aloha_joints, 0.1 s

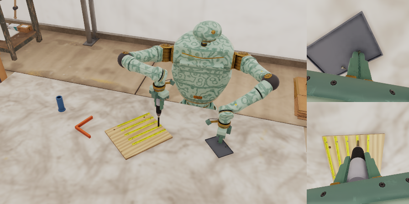R joints 121 44 -92 104 -117 117 -124, 525 -198 175, -1 0 -100, 56 83 0, 30. L joints 119 30 -121 94 122 -77 162, 564 169 15, 0 0 -100, -99 14 0, 2. Torso joints 177. Base. Camera 1832 58 1240, -77 -17 -61, -22 98 0
[2.078, 0.532, -2.110, 1.634, 2.132, -1.343, 2.827, 0.02, 2.105, 0.760, -1.604, 1.818, -2.041, 2.034, -2.169, 0.28, 0.177, 0.000, 0.000, 0.000]

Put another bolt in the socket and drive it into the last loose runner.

[2.075, 0.531, -2.112, 1.632, 2.127, -1.340, 2.828, 0.00, 2.104, 0.759, -1.604, 1.819, -2.042, 2.033, -2.166, 0.19, 0.177, 0.000, 0.000, 0.000]
